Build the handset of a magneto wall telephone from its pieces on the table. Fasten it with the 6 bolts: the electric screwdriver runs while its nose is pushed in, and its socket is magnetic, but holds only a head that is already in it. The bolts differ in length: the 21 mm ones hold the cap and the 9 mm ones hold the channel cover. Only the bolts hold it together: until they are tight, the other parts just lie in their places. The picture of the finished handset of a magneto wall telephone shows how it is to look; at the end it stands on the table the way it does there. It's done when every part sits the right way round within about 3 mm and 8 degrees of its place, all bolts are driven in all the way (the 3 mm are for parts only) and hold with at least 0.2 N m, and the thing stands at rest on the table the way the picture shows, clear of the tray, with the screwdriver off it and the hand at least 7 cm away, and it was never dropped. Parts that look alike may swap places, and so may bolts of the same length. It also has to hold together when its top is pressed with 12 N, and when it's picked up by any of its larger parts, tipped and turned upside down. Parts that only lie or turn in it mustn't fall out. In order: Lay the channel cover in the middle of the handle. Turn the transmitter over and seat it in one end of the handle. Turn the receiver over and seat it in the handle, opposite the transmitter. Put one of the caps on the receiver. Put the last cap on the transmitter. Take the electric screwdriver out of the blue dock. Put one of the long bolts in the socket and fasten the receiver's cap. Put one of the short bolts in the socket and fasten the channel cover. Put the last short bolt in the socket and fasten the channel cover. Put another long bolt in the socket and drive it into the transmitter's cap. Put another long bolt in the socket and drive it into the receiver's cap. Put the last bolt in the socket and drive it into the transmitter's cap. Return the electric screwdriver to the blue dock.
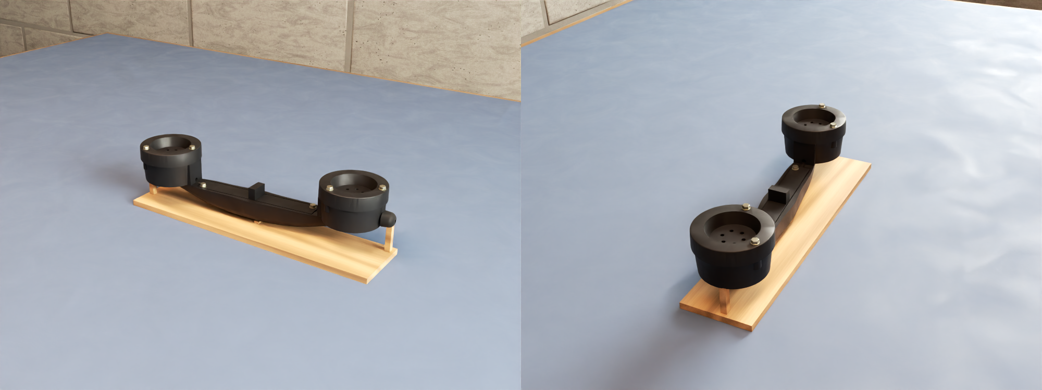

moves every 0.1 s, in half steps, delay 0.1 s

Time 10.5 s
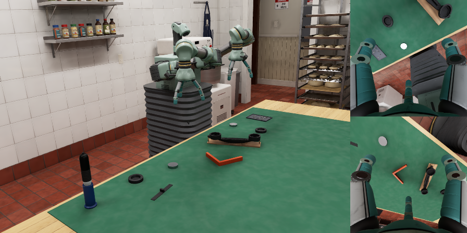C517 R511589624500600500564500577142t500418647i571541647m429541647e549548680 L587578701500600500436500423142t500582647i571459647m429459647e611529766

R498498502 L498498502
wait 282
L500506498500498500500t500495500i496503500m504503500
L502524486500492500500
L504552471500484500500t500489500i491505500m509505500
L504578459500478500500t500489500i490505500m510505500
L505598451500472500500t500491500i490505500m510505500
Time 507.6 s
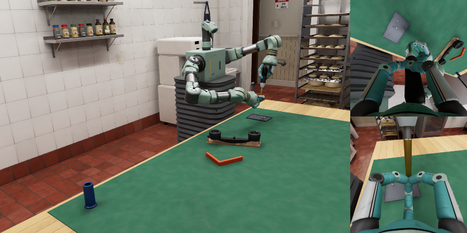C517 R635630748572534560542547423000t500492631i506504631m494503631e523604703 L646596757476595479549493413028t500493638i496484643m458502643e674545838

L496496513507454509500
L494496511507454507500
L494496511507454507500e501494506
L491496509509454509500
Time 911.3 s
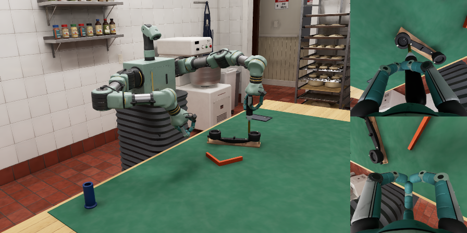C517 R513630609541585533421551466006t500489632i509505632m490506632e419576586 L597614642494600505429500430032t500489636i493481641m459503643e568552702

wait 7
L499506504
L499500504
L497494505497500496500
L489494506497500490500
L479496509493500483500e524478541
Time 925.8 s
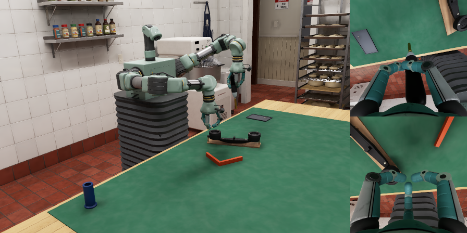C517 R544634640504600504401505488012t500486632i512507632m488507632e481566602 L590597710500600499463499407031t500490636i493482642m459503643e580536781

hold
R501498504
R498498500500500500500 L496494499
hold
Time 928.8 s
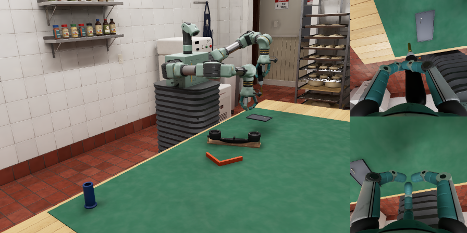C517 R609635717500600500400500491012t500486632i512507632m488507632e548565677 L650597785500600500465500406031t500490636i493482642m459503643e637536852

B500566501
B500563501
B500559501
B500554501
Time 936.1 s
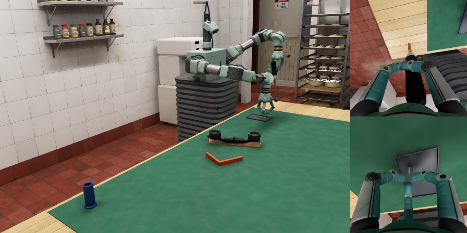C517 R646657760500600500400500491012t500486632i512507632m488507632e588579725 L686597830500600500466500406031t500490636i493482642m459503643e675536899

R504510487500502500500
R507516481t500502499i498499499m502499499
R509520478500502500500t500502499i498499499m503498499
R508522483t500501500i499500500m501500500
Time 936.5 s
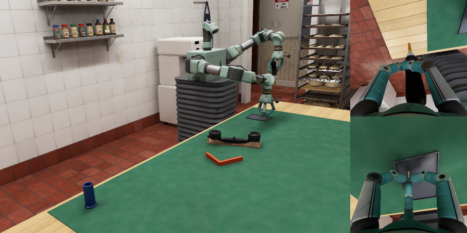C517 R648659757499600500400499491009t500488632i511506632m489506632e588580725 L686597830500600500466500406031t500490636i493482642m459503643e675536899

R505524489500502498500t500499501i500500501
R501516496t500499501m499501501
R498508498
hold
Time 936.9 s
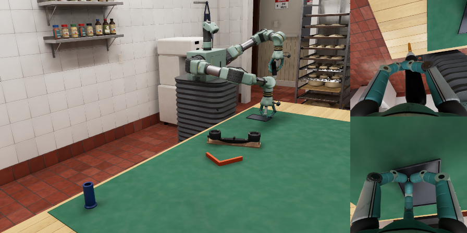C517 R649663756500600500400500493008t500487633i511506633m490506632e588583725 L686597830500600500466500406031t500490636i493482642m459503643e675536899

Rt500503500i498499500m501499501
Rt500505500i495497500m504498501
Rt500505500
Rt500501500i495497500m504498501
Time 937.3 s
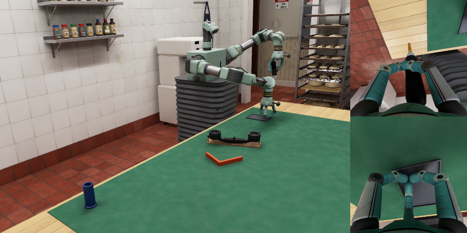C517 R649663756500600500400500493003t500490633i509505633m493505632e588583725 L686597830500600500466500406031t500490636i493482642m459503643e675536899

Rt500501499i498499499m501499501
R493500497t500503498i496498497m501499499
R491500493t500504497i496498496
R488500490m501499499
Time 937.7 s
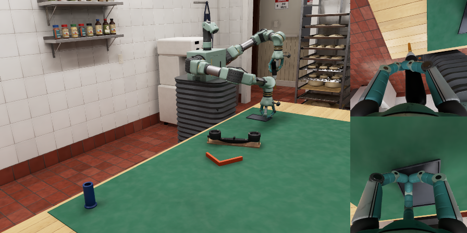C517 R649663755500600500400500493001t500491633i508504634m494503632e588583725 L686597830500600500466500406031t500490636i493482642m459503643e675536899

R488498488t500503498
R490498489t500501499i499499499m501500500
Rt500499500i501500500m500500501
R496498499t500497500i502501500m498501500
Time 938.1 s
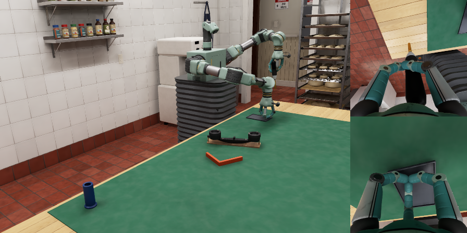C517 R647663754500600500400500493000t500491633i507504633m494503631e586583724 L686597830500600500466500406031t500490636i493482642m459503643e675536899

Rt500496500i503502500m497502500
Rt500495500i504503500m495503500
Ri504502500
Rm497502501
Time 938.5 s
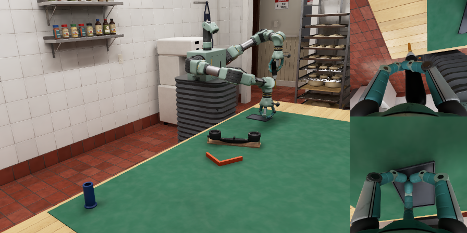C517 R647663753500600500400500493008t500486633i510506633m491505631e586583724 L686597830500600500466500406031t500490636i493482642m459503643e675536899

R496496501
R494484503
R491470507
R484464516i500501500
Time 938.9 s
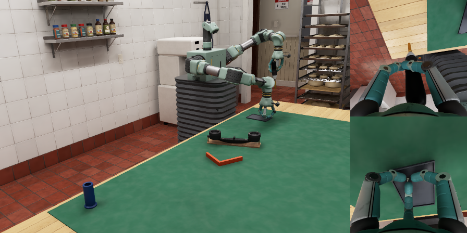C517 R647662754500600500400500493012t500485633i513507633m489506632e586583724 L686597830500600500466500406031t500490636i493482642m459503643e675536899

R479468525t500501500
R481480523m499500501
R488488514
hold
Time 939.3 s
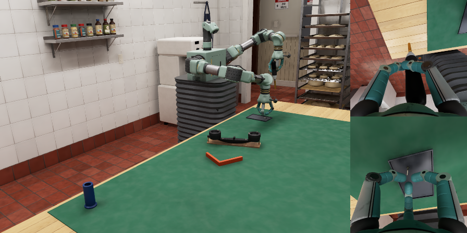C517 R644658757500600500400500493011t500486633i512507633m489506632e586580723 L686597830500600500466500406031t500490636i493482642m459503643e675536899

R496496501
Rm500501500
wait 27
R498500500
R498508500500506500500
R498516502500514500500
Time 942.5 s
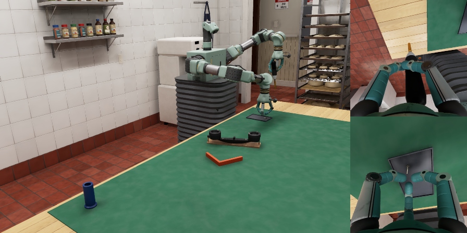C517 R644657758500600500400500493012t500486633i512507633m488507632e586579723 L686597830500600500466500406031t500490636i493482642m459503643e675536899

R498524502500518500500
R499526504500516500500
R498526502500510500500
R498520502
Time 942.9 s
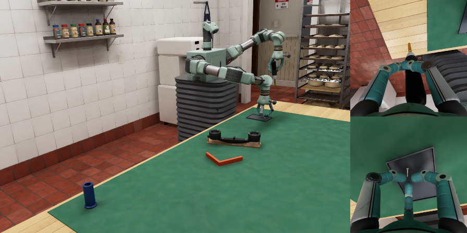C517 R644661758500600500400500501012t500486633i512507633m488507632e586582723 L686597830500600500466500406031t500490636i493482642m459503643e675536899

R498514500500502500500
hold
Ri500499500
hold
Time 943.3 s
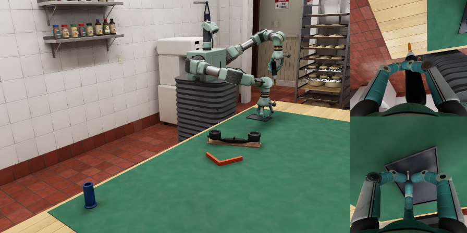C517 R645664758500600500400500503011t500487632i512507632m489507632e586584724 L686597830500600500466500406031t500490636i493482642m459503643e675536899

Rt500501500i499499500m501499500
Rt500503499i496498498m503497498
Rt500504497i494496496m506496496
Rt500505498i494496496m506496496
Rm505497497
